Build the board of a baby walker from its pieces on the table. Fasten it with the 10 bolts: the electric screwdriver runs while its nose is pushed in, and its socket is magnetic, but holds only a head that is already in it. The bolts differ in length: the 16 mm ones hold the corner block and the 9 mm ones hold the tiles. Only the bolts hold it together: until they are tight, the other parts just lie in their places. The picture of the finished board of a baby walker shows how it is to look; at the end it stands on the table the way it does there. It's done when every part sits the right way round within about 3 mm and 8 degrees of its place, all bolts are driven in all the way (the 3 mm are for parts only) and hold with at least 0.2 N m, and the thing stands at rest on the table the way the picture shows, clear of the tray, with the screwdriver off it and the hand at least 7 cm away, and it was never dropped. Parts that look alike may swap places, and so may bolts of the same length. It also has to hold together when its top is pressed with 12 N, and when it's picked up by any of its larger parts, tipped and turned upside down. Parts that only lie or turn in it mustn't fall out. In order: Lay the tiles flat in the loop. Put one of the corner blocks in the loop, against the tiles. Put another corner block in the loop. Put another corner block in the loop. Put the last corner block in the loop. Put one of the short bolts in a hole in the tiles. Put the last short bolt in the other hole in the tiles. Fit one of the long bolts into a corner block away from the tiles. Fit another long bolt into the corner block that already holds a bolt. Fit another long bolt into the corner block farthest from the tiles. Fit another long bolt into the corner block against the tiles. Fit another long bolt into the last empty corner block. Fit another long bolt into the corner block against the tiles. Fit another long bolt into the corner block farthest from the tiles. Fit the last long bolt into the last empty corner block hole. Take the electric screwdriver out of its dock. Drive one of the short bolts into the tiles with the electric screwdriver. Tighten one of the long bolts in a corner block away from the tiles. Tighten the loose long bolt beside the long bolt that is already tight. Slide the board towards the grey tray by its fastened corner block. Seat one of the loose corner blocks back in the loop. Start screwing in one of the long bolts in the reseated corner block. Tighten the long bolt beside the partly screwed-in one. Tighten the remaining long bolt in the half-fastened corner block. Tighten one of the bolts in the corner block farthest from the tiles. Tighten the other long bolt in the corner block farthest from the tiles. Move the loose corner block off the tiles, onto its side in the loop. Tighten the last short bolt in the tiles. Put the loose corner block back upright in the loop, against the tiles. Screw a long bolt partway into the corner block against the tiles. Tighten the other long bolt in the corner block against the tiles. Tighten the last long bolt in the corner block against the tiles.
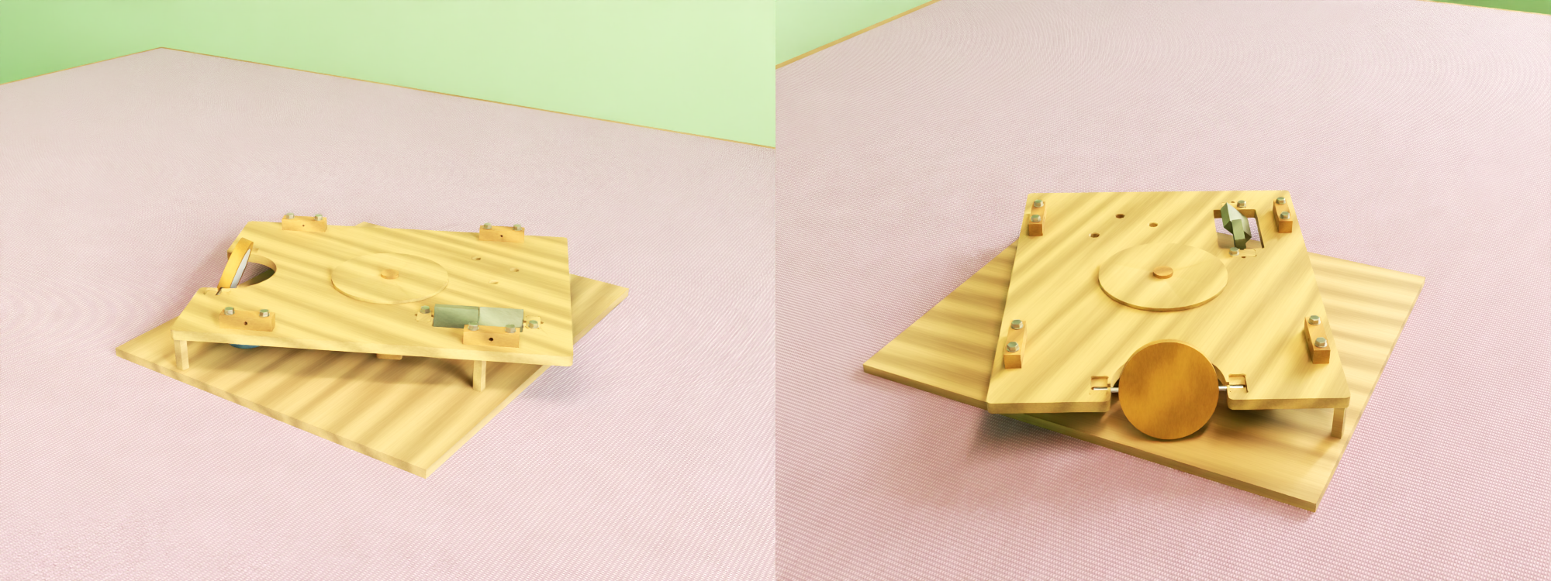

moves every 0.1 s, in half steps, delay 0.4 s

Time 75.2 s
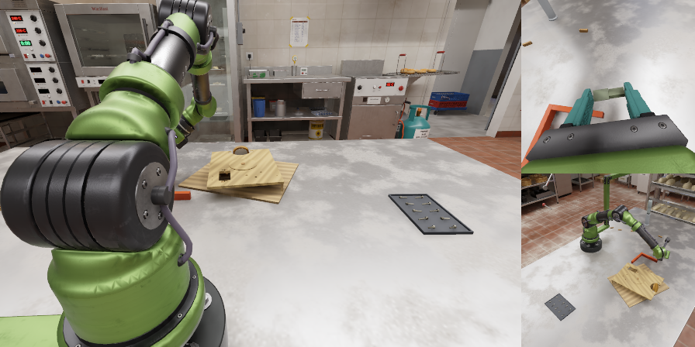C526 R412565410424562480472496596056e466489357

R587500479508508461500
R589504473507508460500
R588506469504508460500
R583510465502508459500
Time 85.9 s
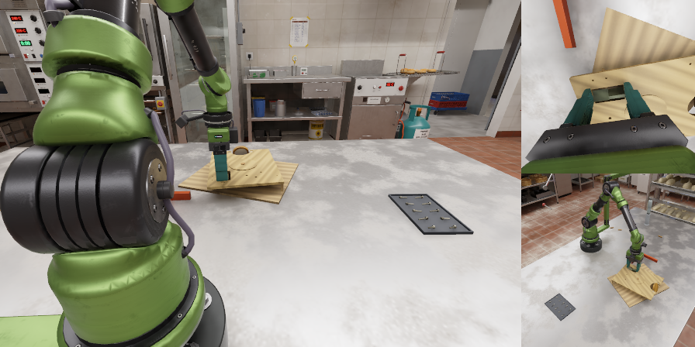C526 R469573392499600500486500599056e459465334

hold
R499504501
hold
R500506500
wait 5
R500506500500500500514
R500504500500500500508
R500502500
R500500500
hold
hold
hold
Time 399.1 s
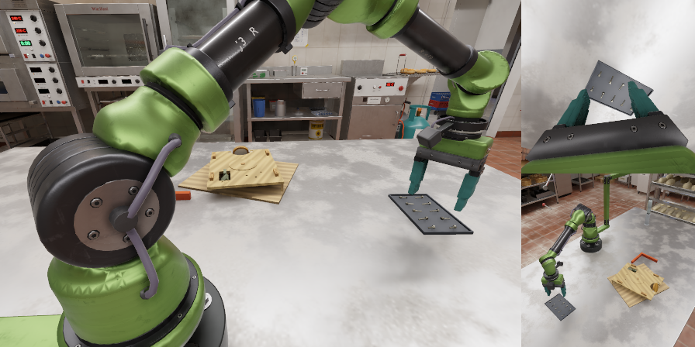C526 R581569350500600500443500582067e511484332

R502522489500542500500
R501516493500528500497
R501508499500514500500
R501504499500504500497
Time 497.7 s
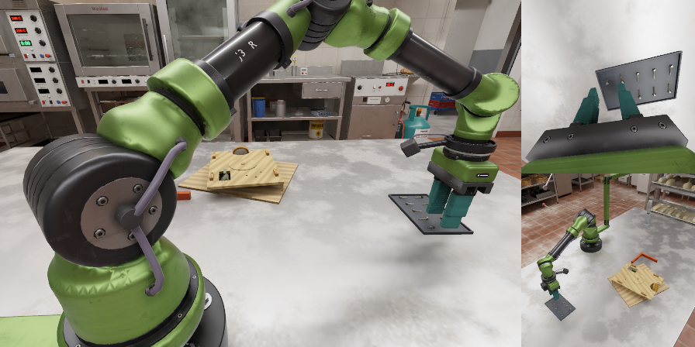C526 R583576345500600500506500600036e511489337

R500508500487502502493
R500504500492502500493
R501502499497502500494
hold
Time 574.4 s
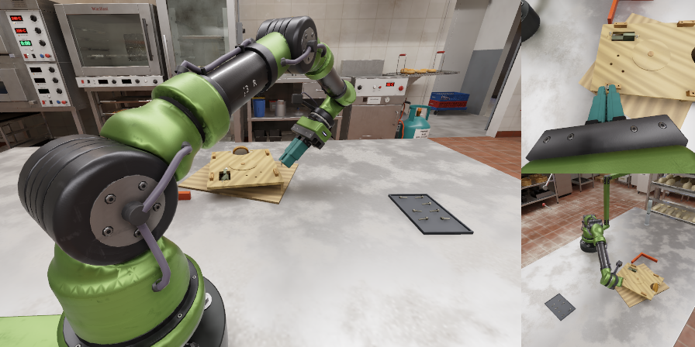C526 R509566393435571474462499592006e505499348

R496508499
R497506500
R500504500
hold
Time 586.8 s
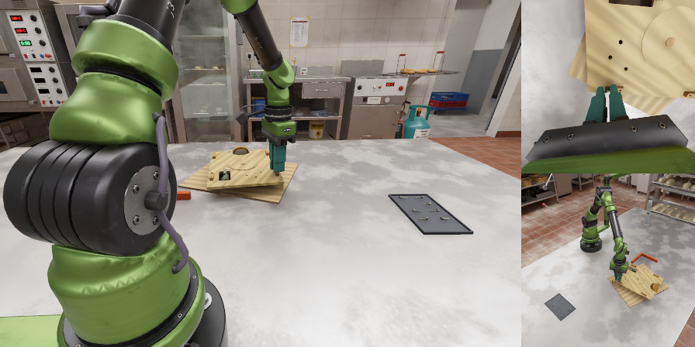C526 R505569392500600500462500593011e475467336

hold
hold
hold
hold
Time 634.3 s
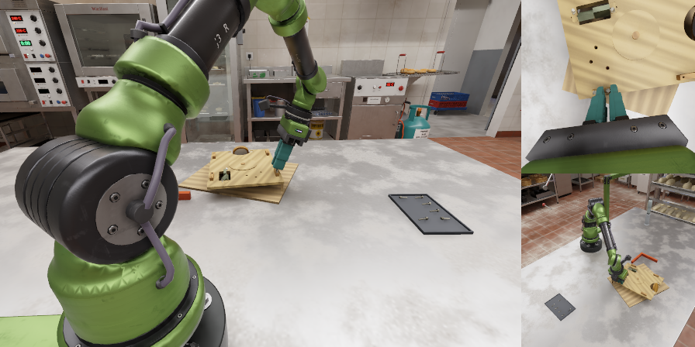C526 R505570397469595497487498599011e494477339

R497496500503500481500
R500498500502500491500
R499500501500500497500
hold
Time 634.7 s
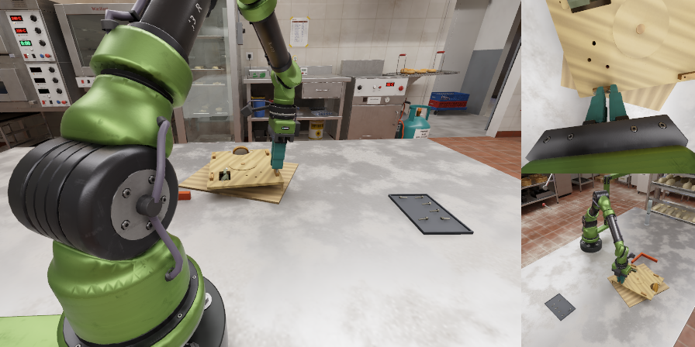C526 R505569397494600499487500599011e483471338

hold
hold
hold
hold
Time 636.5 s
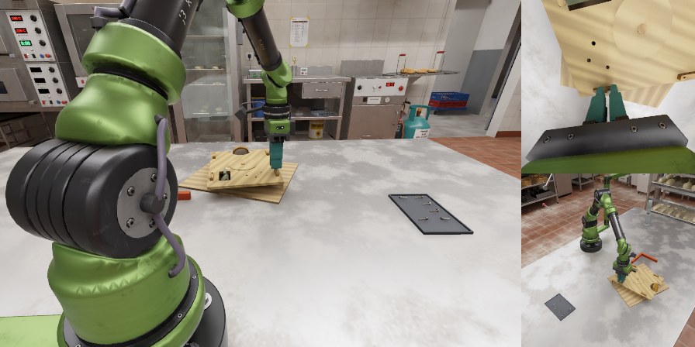C526 R504569397500600500487500599011e479469337

hold
hold
hold
R500498500
R500498503
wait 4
R500500500500500500497
R500500500500500500508
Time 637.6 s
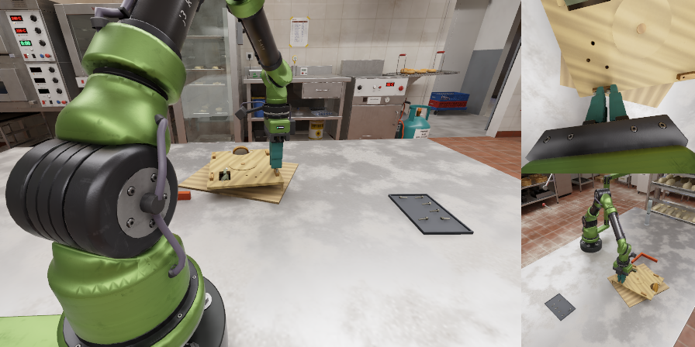C526 R504569397500600500487500599011e479469337

hold
hold
R500500500500500500497
R500500500500500500497
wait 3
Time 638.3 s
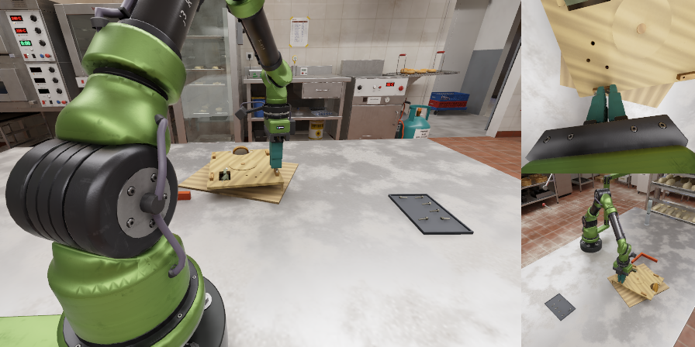C526 R504569397500600500487500599009e479469337

hold
hold
hold
hold
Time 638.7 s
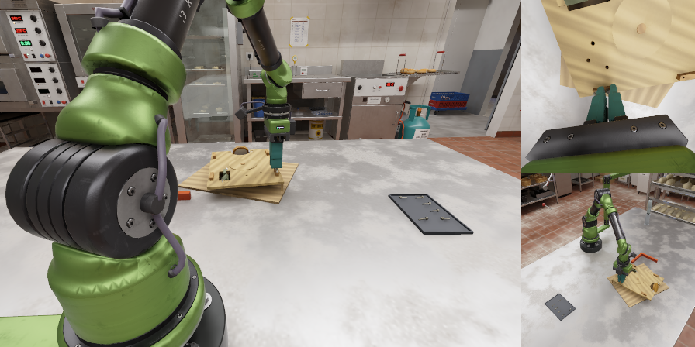C526 R504569397500600500487500599009e479469337

hold
R500500500500500500508
hold
hold
hold
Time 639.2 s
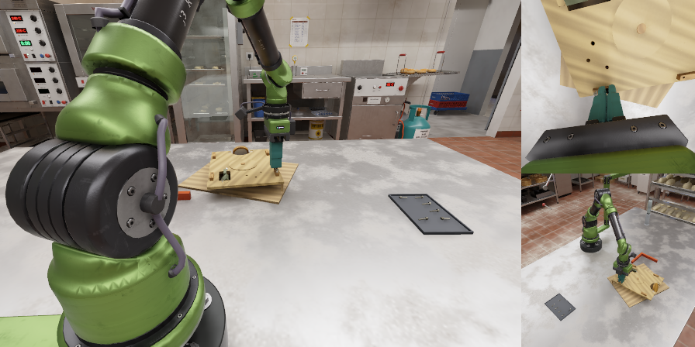C526 R504569397500600500487500599006e479469337

hold
hold
R500500500500500500507
R500502497
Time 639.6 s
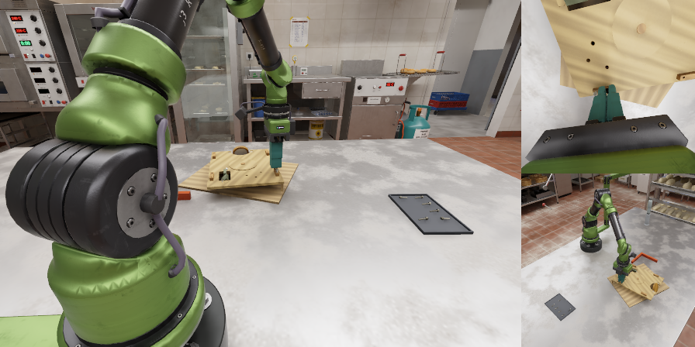C526 R504569397500600500487500599006e479469337

R500504497
R500504497500486500500
R500504500500466500500
R500504500499440499500
R500504500497420500500
R499502499499410501500
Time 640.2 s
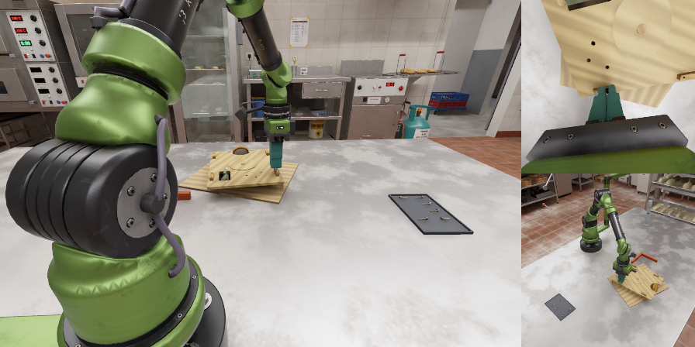C526 R504569397500600500486500599005e479469337

R499502499500406500500
R500502500500406500500
R501502499500408500500
R501502499500408500500
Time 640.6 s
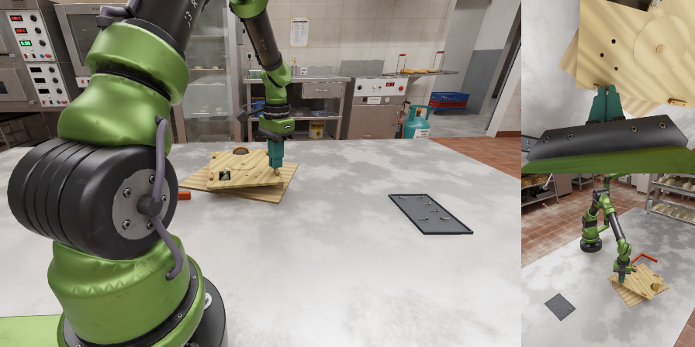C526 R504569397500600500443500582005e481469336

R503502500500408500500
R501504501500408500500
R501504501500410500500
R500502503500422500500
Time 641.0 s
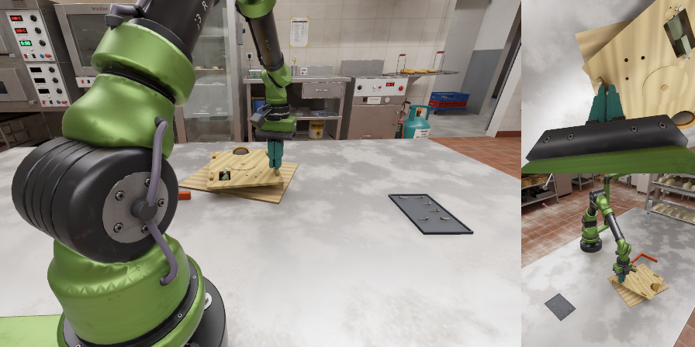C526 R504569397500600500404500527005e486469335

R500502503500442500514
R499502501500466500507
hold
hold
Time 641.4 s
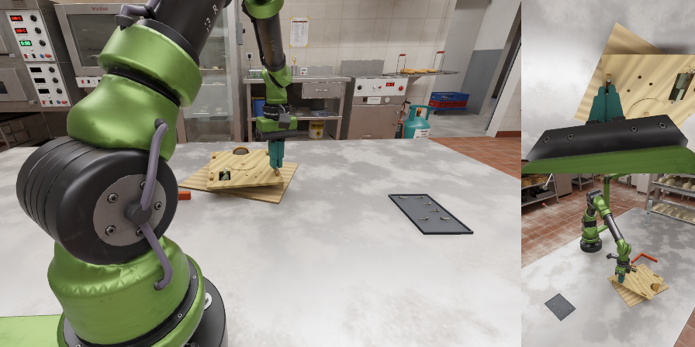C526 R504569397500600500408500462005e490470333

R500500500500502500497
hold
hold
R501496501
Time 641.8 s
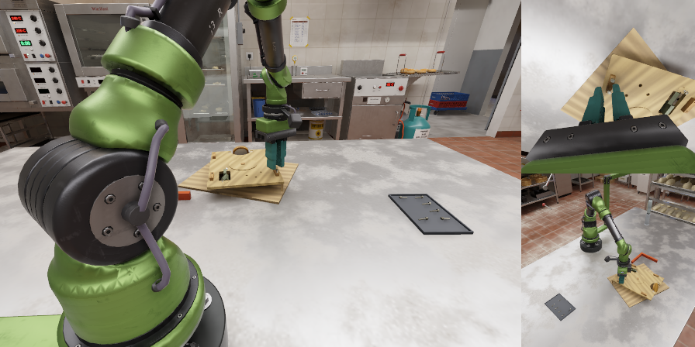C526 R504570397500600500418500443012e491470333

R501494501500498500500
R500494500500482500497e510500492
R499498499500460500500
R500500497500432500500
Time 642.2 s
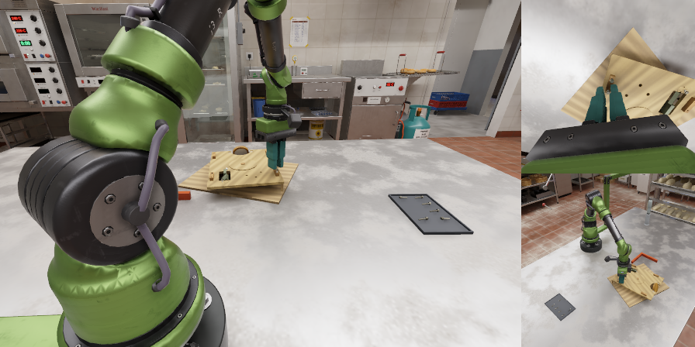C526 R504570397500600500417500444015e491470333

R499500499500408500500
R500500500500398500500
R500500500500394500500
R500500500500394500500
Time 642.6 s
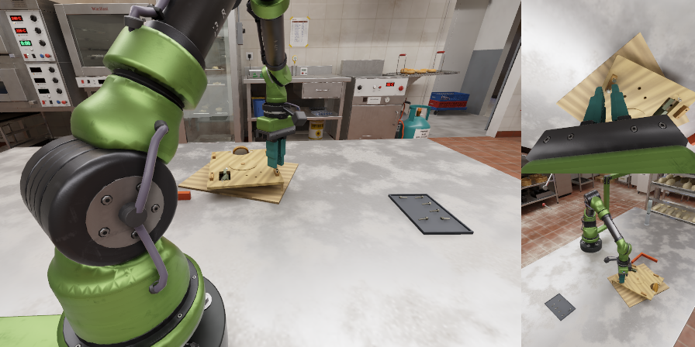C526 R504569397500600500431500428015e493470332

R500500500500394500500
R500498500500410500500
R500498500500432500500
R501502499500462500500
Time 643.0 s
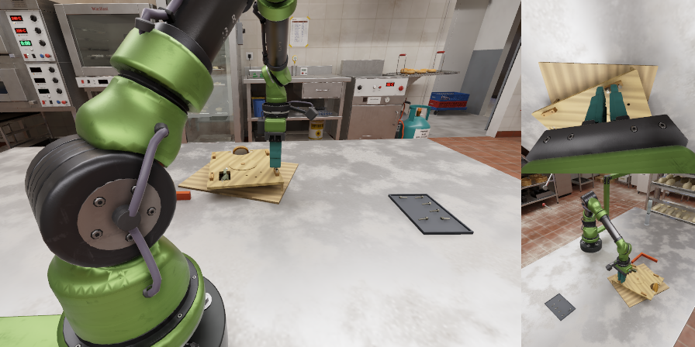C526 R504569397500600500498500400012e497472331

R501506499500486500500
R500506500
hold
hold
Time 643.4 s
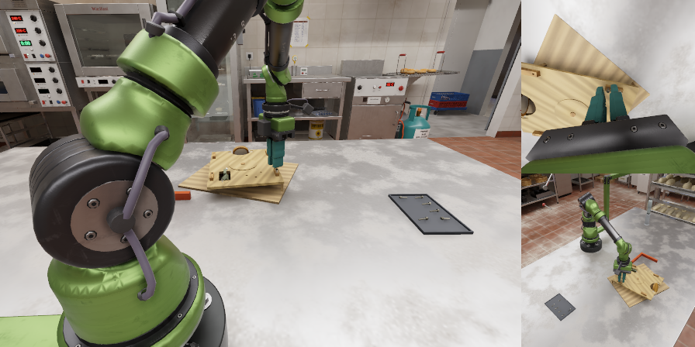C526 R504568397500600500555500416012e500473329

hold
hold
R500500500500500500497
hold
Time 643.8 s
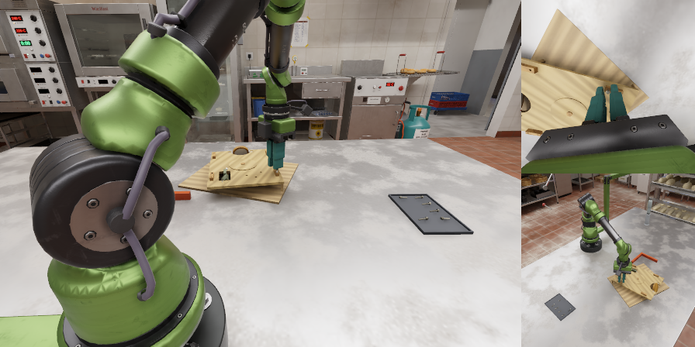C526 R504569397500600500557500418012e501473330

R500500500500500500508
hold
R500500500500500500497
R500500500500500500497
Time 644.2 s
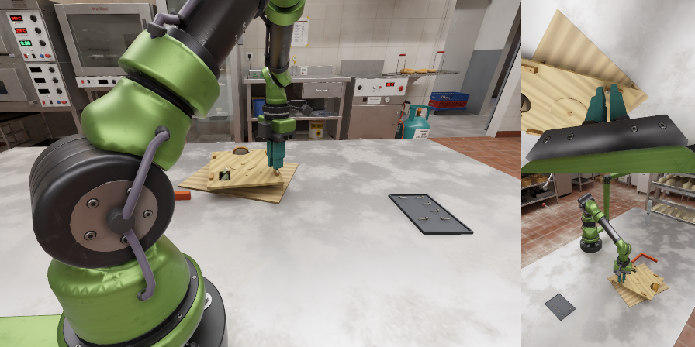C526 R504569397500600500557500418012e501473330

hold
hold
hold
R500500500500500500497
hold
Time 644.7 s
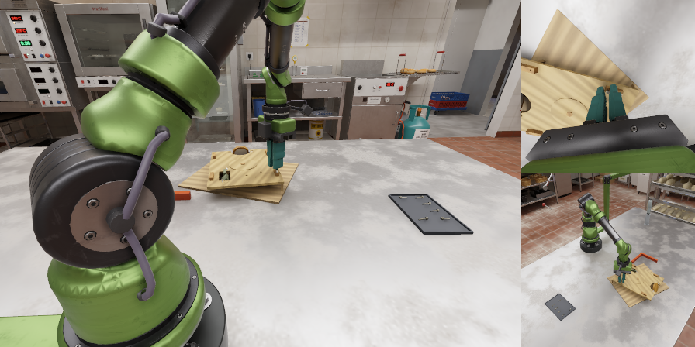C526 R504569397500600500557500418010e501473330

hold
R500500500500500500508
hold
hold
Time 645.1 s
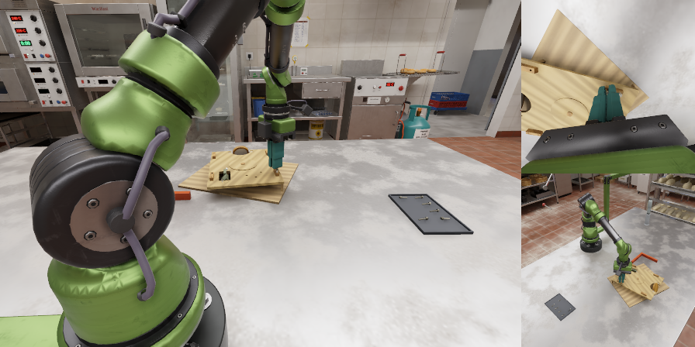C526 R504569397500600500557500418005e501473330

hold
hold
hold
hold
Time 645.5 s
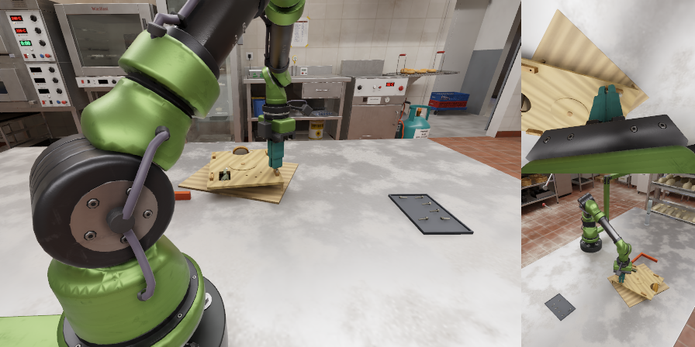C526 R504569397500600500557500418005e501473330

hold
hold
hold
hold
hold
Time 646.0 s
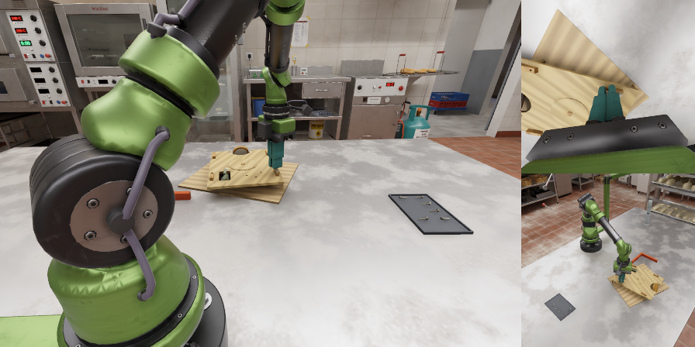C526 R504569397500600500557500418005e501473330

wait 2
R500500500500500500507
hold
R501502501500502500500
R501502501500518500500
R500502500500540500500
R500502500500570500500
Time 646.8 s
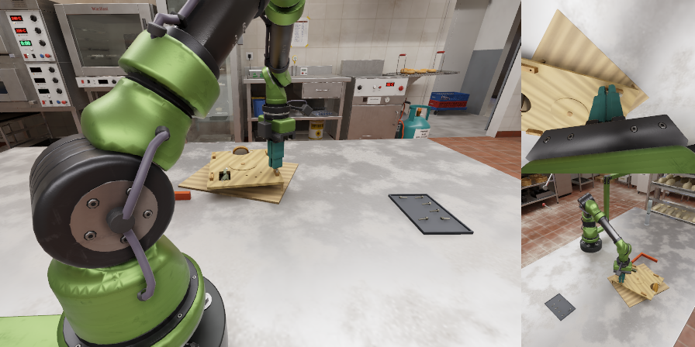C526 R504569397500600500557500418005e501473330

R501502501500594500500e487496505
R503502500500608500500
R501504499500610500500
R501504499499610499500
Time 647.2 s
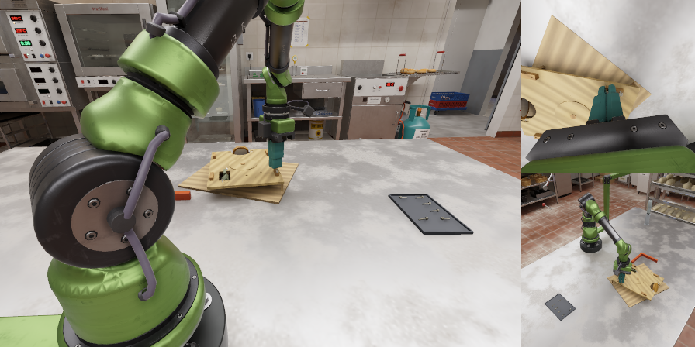C526 R504569397500600500544500410005e500473330

R501502499499610499500
R501502499499610499500
R501504499500610500500
R501504499500610500500
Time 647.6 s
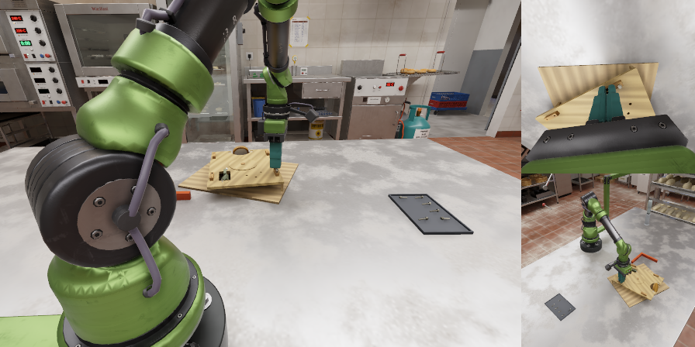C526 R504569397499600500472500404005e496472331

R500504497499610499500
R500504497499610499500
R499504499499610501500
R499504499499610501500e483500509
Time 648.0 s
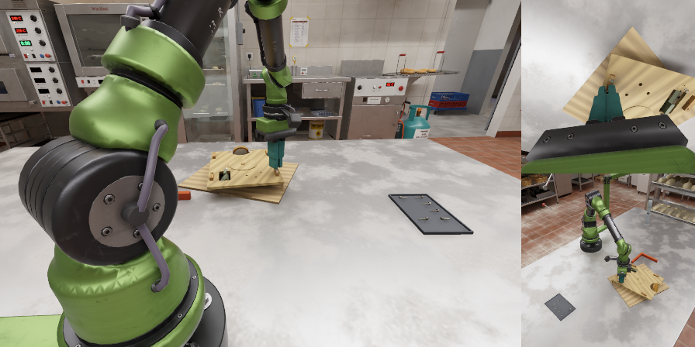C526 R504569397500600500411500454005e491470333

R499504499500610500500
R499504499500610500500
R499504499500610500500
R500504500499610501500
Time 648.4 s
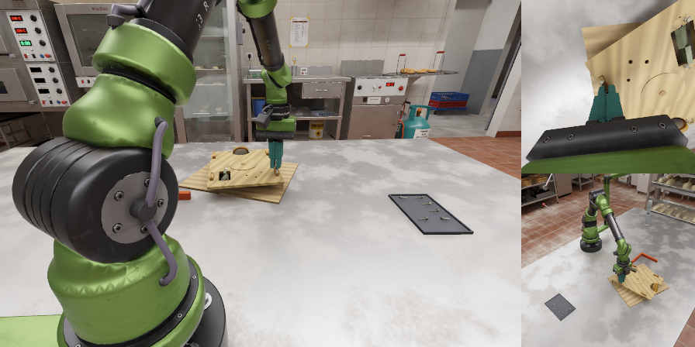C526 R505569397500600500405500532005e486469335

R500504500500610500500
R499504501500610500500
R499504501500610500500
R499504501500610500500
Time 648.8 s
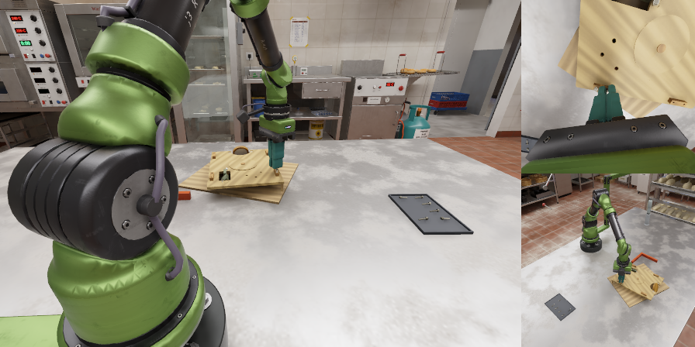C526 R505569397500600500458500591005e481469336

R499504499500610500500
R499504499500610500500e478504510
R499504499500610500500
R497504500500610500500
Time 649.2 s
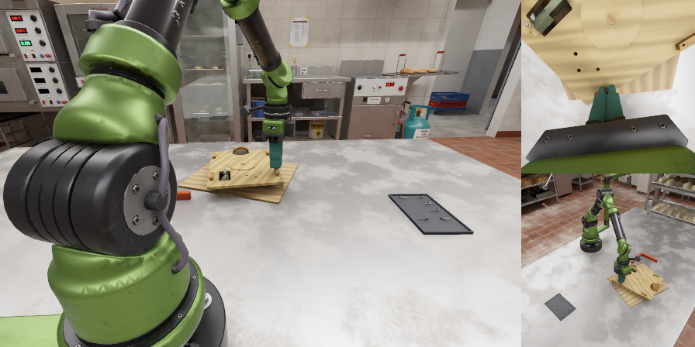C526 R505569397500600500537500593005e476469339

R497504500499610499500
R499504501500610500500
R499504501500608500500
R499504501500592500500
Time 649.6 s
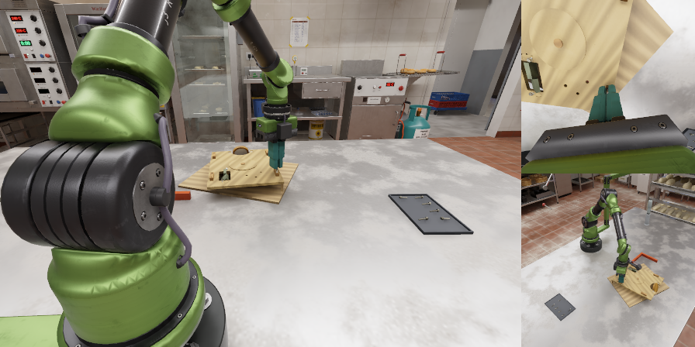C526 R505569397500600500593500537005e470470341

R500504503500570500500
R500504503500540500500
hold
hold
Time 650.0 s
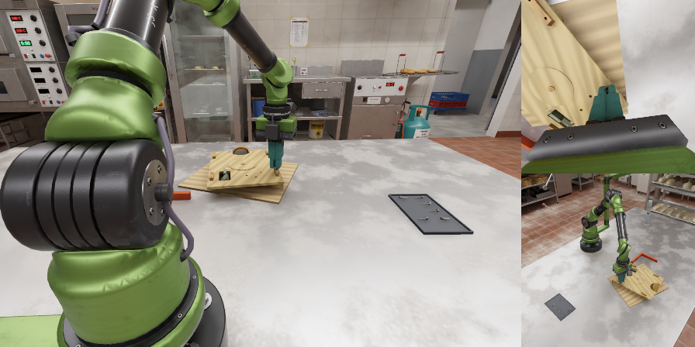C526 R504569397500600500591500459005e464472344

hold
hold
R501502501501498499514
R501502501501498499504
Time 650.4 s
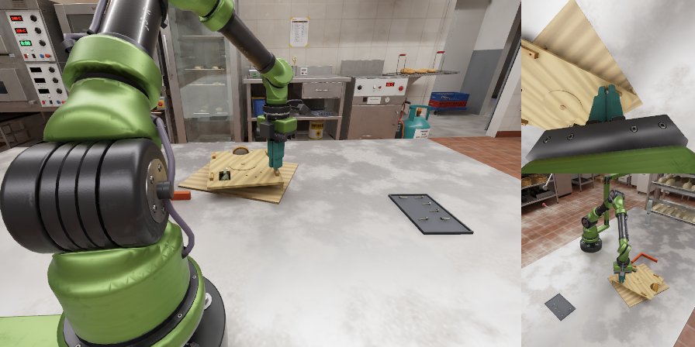C526 R504569397500600500572500431005e461474345

hold
hold
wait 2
R499502499500500500500
hold
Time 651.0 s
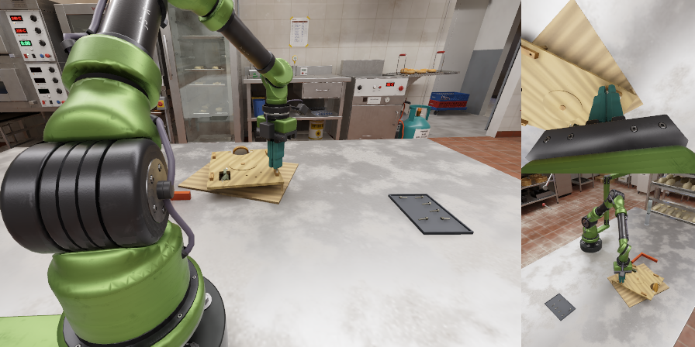C526 R504569397500600500572500431005e461474345

R500502500
hold
hold
hold
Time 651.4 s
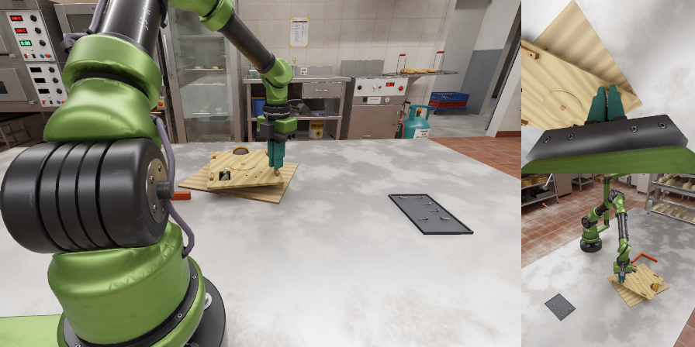C526 R505569397500600500572500431008e461474345

hold
hold
hold
hold
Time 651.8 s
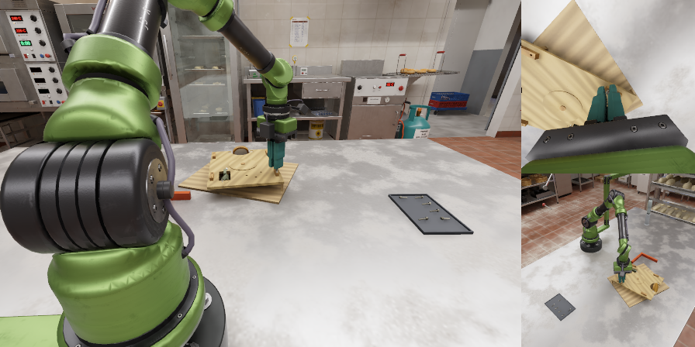C526 R505569397500600500572500431008e461474345

hold
hold
hold
hold
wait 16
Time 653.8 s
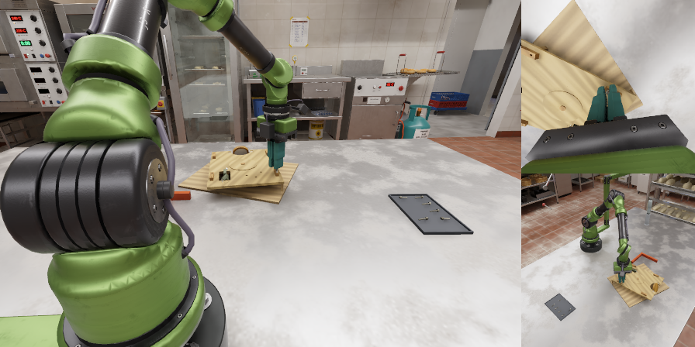C526 R505569397500600500572500431008e461474345

hold
hold
hold
hold
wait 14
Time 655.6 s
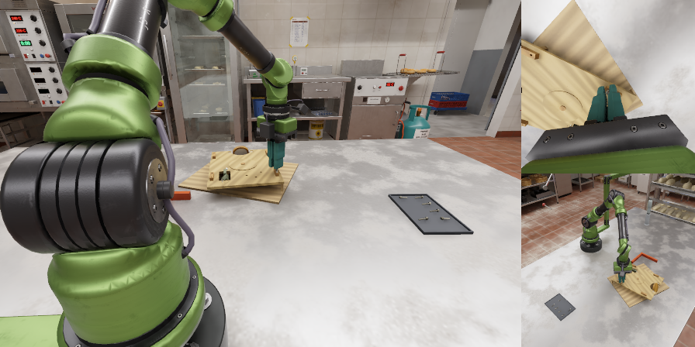C526 R505569397500600500572500431008e461474345

hold
hold
hold
hold
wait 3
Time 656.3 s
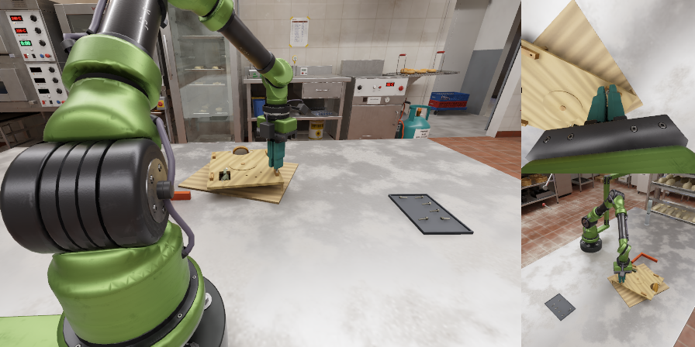C526 R505569397500600500572500431008e461474345

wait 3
R500496500
R501488499500498500500
R508476497501492499500
R518466495503484497505
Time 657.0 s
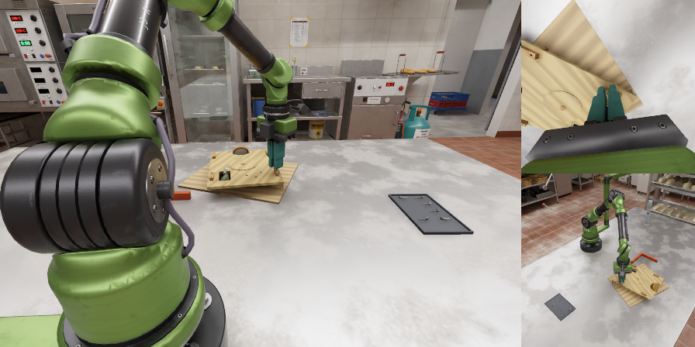C526 R505569397500600500572500431008e461474345

R537464495503472494500
R555466496504460493500
R570476491505450488500
R580482483505442486500
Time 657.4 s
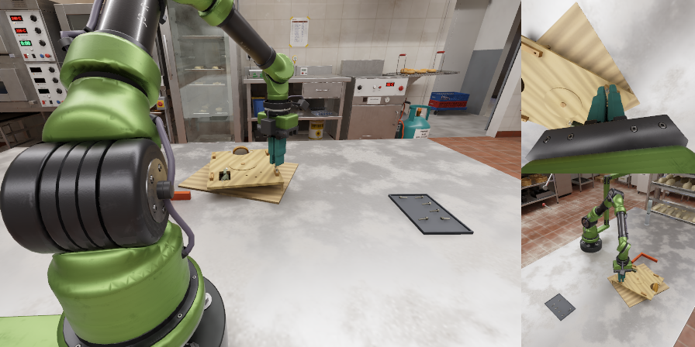C526 R506566397501600501575500434008e461473344

R583486481501438484500
R582488478499438483500
R582490475498438482500
R582492472496440480500
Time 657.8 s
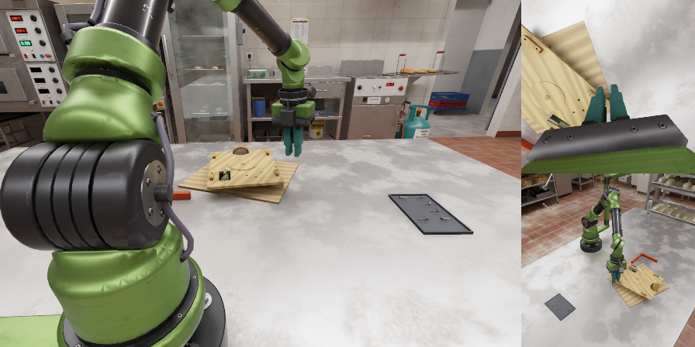C526 R518560395507600505592496460013e466470341

R581496471492440479500
R583498468490440478500
R583500465488440478500
R579500461485442478500
